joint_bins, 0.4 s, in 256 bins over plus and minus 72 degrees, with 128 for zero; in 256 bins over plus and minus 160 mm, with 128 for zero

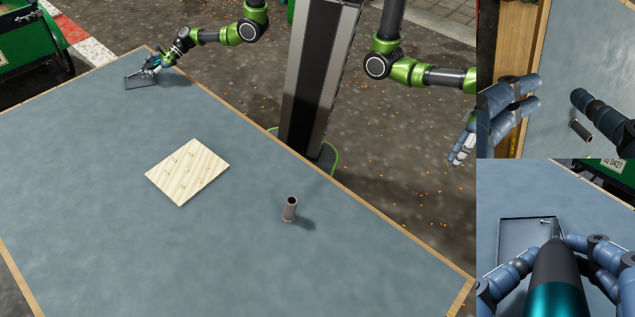R joints 91 -4 77 67 -67 0, 224 -695 58, 40 -81 -43, -83 -52 20, 20, tips 0 -19 145, 12 16 145, -12 18 146. L joints 68 1 112 70 -86 114, 400 541 257, 54 -8 -84, 82 -15 55, 26, tips 0 22 146, 12 -21 147, -12 -21 147. Torso joints 699. Base. Camera 1194 251 992, -56 -28 -78, -44 90 0

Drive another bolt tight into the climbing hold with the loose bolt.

129 128 116 172 133 143 10 128 128 128 128 128 128 128 128 128 128 128 128 128 128 128 52 128 128 128 128 128 128 128 128 128 128 128 128 128
